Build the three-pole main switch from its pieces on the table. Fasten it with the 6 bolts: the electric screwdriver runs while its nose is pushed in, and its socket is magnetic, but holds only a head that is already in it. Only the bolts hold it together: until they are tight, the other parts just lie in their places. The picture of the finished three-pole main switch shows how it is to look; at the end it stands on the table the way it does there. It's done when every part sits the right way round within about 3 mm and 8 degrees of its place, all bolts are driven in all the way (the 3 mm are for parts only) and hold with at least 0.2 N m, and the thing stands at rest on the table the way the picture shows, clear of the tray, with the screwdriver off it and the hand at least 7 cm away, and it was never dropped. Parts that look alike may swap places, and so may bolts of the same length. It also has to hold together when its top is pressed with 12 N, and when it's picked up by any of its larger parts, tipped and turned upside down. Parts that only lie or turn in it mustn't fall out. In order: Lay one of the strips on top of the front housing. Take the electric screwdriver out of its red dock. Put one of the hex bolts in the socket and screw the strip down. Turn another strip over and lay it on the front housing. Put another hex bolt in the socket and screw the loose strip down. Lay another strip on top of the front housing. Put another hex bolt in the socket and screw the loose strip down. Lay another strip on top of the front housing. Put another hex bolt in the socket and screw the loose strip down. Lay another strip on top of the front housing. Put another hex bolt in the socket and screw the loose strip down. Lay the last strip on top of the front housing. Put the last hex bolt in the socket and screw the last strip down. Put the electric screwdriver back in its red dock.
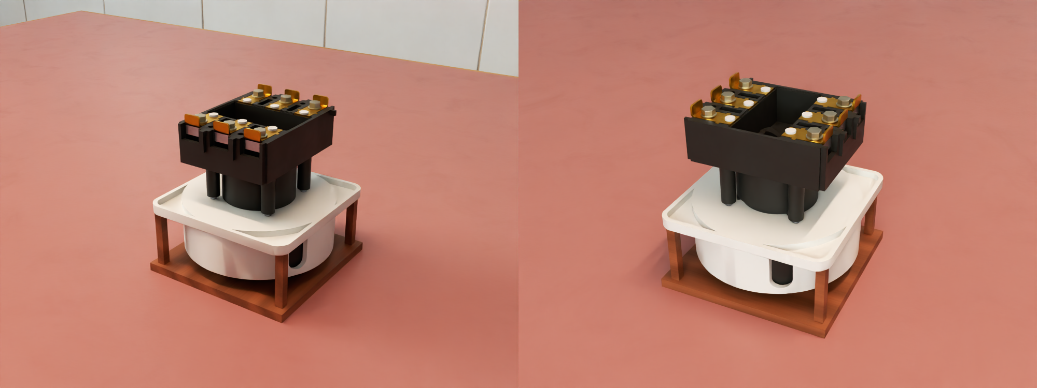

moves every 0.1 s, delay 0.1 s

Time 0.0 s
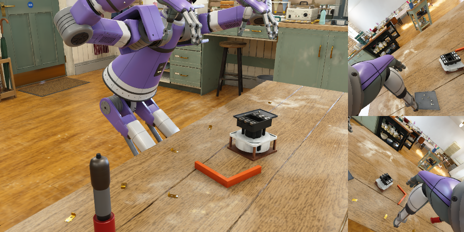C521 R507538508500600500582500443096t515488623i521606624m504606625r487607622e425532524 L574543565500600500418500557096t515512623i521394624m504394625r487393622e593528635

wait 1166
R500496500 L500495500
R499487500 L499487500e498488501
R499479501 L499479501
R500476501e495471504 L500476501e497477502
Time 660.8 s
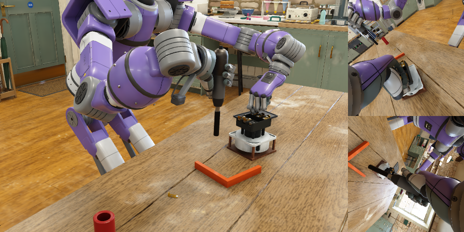C521 R541555446592535517478512597000t564597579i521534579m506530568r489529566e456567454 L568597510498600507575497566000t518459606i519447607m507455563r490457555e573553591

L500502502496496505500
L500501501497496504500
L500501501
L500501500500503501500
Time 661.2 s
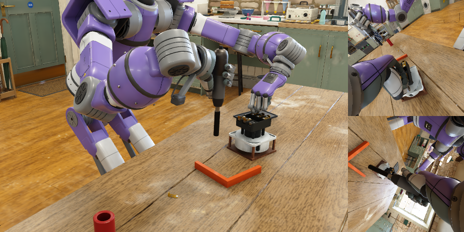C521 R541555446592535517478512597000t564597579i521534579m506530568r489529566e456567454 L568598510491600502571505570000t518459605i519447607m507455563r490457555e572555594

L501501499500509500500
L501501499500511500500
L501500499
L501500500500501500500
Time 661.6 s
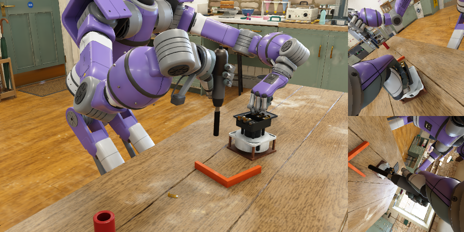C521 R541555446592535516478512597000t564597579i521534579m506530568r489529566e456567454 L568598510491600503578505562000t518459605i519447607m507455563r490457555e572555591

L500500501500496499500
L500500501500494500500
L500500501500496500500
hold
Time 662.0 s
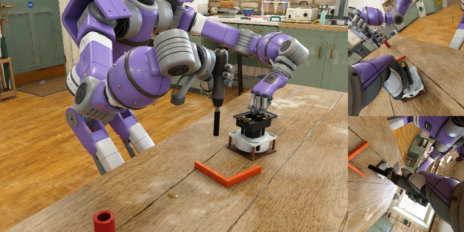C521 R541555446592535517478512597000t564597579i521534579m506530568r489529566e456567454 L569598510491600503575505566000t518459605i519447607m507455563r490457555e572555592

hold
Lt500497499i500503498
L500499500t500499500i500501500
Lt500501500i500499500
Lt500502500i500498500
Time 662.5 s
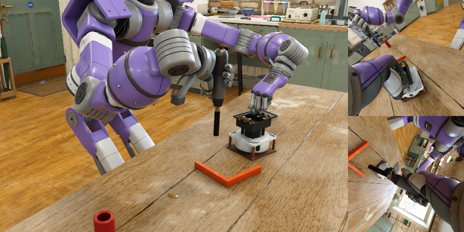C521 R541555446592535517478512597000t564597579i521534579m506530568r489529566e456567454 L569597510492600503575505566000t518459606i519447607m507455563r490457555e572555592

hold
hold
Lt500503500i500497500m500501504r500501503
Lt500503500m500501506r500501505
Lt500503500m500500506r500501505
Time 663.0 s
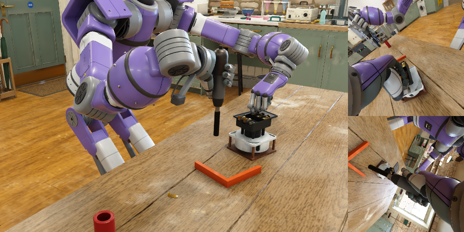C521 R541555446592535517478512597000t564597579i521534579m506530568r489529566e456567454 L569597510492600503575505566000t518462606i519443607m507456565r490458557e572555592

Lm499500506r500501506
L500498500t500502501i499498501m499500505r500501505
L501492499m500500504r500501504
L502486498499500500500m500500502
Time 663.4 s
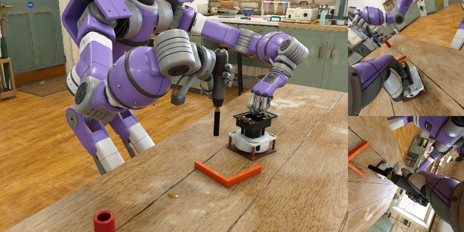C521 R541555446592535517478512597000t564597579i521534579m506530568r489529566e456567454 L569597510492600503575505566001t518465606i519441608m506457573r490459564e572555592

L503482496498501499500r500500501
L503483496496501498500e503490500
L502488497495501498500
L501494499496501498500
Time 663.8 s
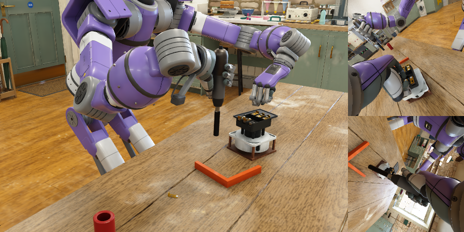C521 R541555446592535517478512597000t564597579i521534579m506530568r489529566e456567454 L570590509493600499576506565002t518465607i518440608m506457574r490460566e573552592

L501498500
L501500500499500499500
L500500500
hold
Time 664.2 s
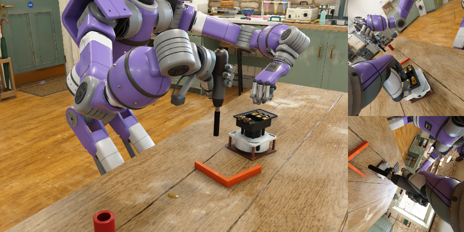C521 R541555446592535517478512597000t564597579i521534579m506530568r489529566e455567455 L570589508495600496576506564002t518465607i518440608m506457574r490460566e573551593

hold
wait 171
R501498502 L500497502
R504493508 L500490505
R510489517501500501500 L503481508
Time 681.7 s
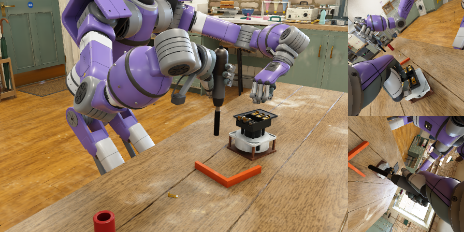C521 R541554446592535517478512597000t564597579i521534579m506530568r489529566e456567455 L570588509495600496576506564002t518465607i518440608m506457574r490460566e573551593

R517490528502500501500 L510475513
R523493537502500501500 L520472518
R525496542502499501500 L530478520
R526497543503499502500 L537484520t500496500i501505500
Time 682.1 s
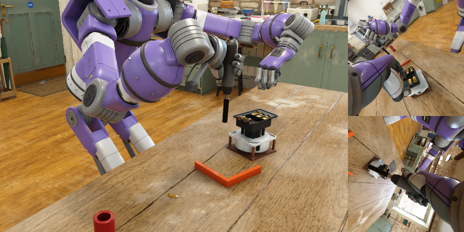C521 R549551459592536517478510597000t564597579i521534579m506530568r489529566e460569457 L576578515496600495576506564002t518465607i518440608m506457574r490460566e575547597

R526497543503500502500 L540489520t500495500
R526498544503500501500 L541493522i501506500
R526500544502500501500 L539500525i501505499e502490501
R527502543502500501500 L534506527i500504499
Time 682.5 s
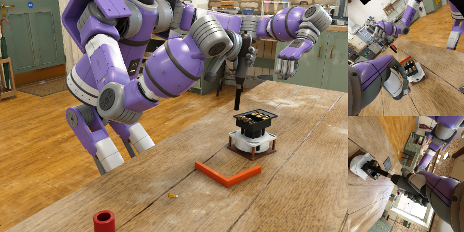C521 R560550478591537519477505597000t564597579i521534579m506530568r489529566e468572462 L593574524495600495576507564000t518461607i519446608m506457574r490460566e576543598

R527502543502500501500 L527511529501499500500t500497499
R527503542503500501500 L519513527501497500500t500499499
R526503542503500501500 L510512521500496499500t500497498i501504498m500500499r500500499
R521504535502500501500 L503509513500497499500t500495497i501506497m500500497r500500497
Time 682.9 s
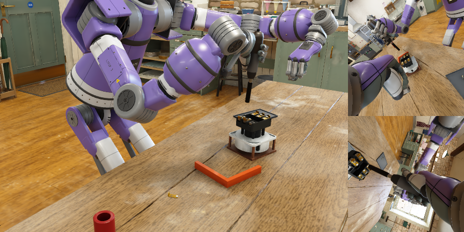C521 R572552497590537520478501597000t564597579i521534579m506530568r489529566e478575468 L603578536495600496574507567000t518460607i519448608m506457574r490460566e576542601

R511502519 Lt501494496i501506496m500500497
L499501501t501494497m500500497r500500497
Lm500500497r500500497
L499500500500499500500m500500497r500500497
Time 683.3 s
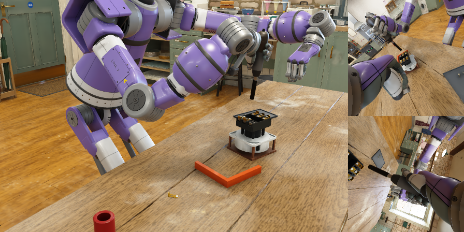C521 R576552504590537521478500598000t564597579i521534579m506530568r489529566e482576473 L603580538496600495573506568000t518460606i519449607m506457570r490460562e576543605

Lm500500497r500500497
Lm500500497r500499497
Lm500500497r500499497
Lm500500497
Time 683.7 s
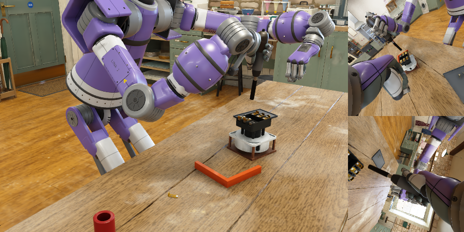C521 R576553504590537521478500597000t564597579i521534579m506530568r489529566e482576473 L603580538496600495573506568000t518460606i519449607m506456566r490459558e576543606

Lm500499498r500499499e500506496
Lm500499498r500499499e498513494
Lm500499499r500499499e497515492
Le497514491
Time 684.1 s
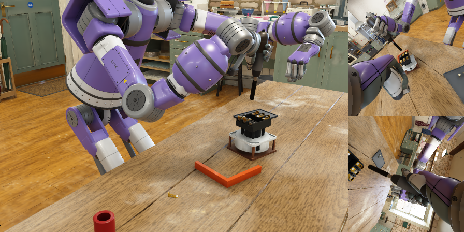C521 R576553504590538521478500597000t564597579i521534579m506530568r489529566e482576473 L603580538496600495573506568000t518460606i519449607m506455563r490458556e575546604

L500500500e497513490
hold
Le499505495
hold
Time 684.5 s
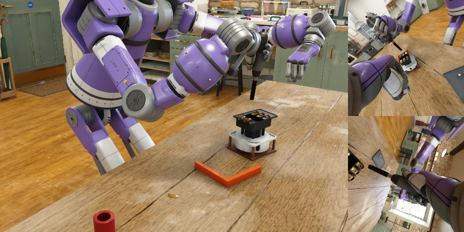C521 R576553504590538521478500597000t564597579i521534579m506530568r489529566e482576473 L603580538496600495573506568000t518460606i519449607m506455563r490457556e574551601

hold
L500500500
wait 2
R507502512501500501500 L499504506500498500500
R518506529502500502500 L497510513501495500500
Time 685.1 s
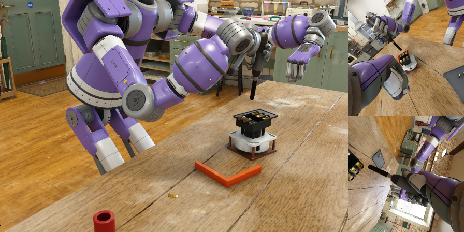C521 R576553504590537521478500598000t564597579i521534579m506530568r489529566e482576473 L603580538496600495572506569000t518460606i519449607m506455563r490457556e574552601

R526509541502500502500e517497510 L493519522501490499500
R526510543502500502500e514491501 L488525528500485499500
R524511542503500502500e513487498 L481529531500482500500
R524512541503500501500e515490506 L476529530501482500500
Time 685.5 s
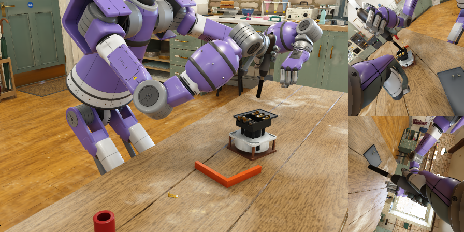C521 R586557521589539522478496597000t564597579i521534579m506530568r489529566e489575476 L600589548498600496559505580000t518460606i519449607m506455563r490457556e570558614

R523513538502500501500 L474528527501482500500
R523514537502500501500 L472529525501481500500
R518512529502500501500 L472528523501481500500
R511511519 L471528523501482500500
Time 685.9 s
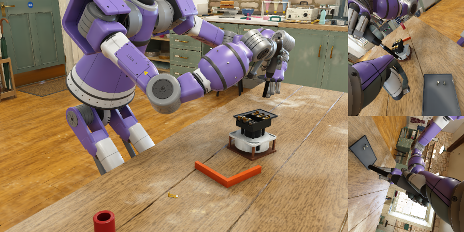C521 R596563537589540524477493597000t564597579i521534579m506530568r489529566e496573482 L588601559499600498535503594000t518460606i519449607m506455563r490457556e559562638

R505507509 L471527522501482500500e478475542
L471527520501482500500
L472528518500482500500
L475528516500484500500
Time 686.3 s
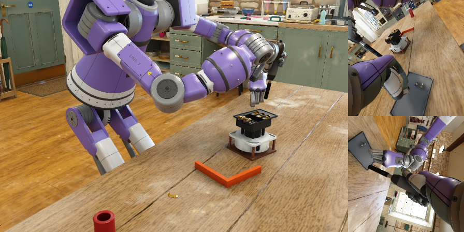C521 R598566541589540524477492597000t564597579i521534579m506530568r489529566e498573487 L576613568500600499508501600000t518460606i519449607m506455563r490457556e549553656

L481524512500489500500
L489519507
L497512503500499500500
L504505501
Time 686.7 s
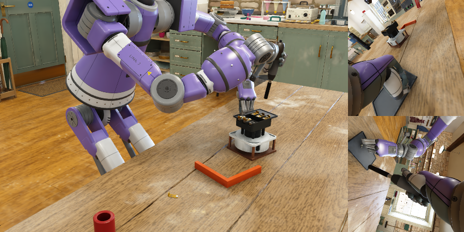C521 R598565541589539524477492597000t564597579i521534579m506530568r489529566e498573486 L569623573500600499495501600000t518460606i519449607m506455563r490457556e546546661

L507501500
L507500500
L507500500
L507500501
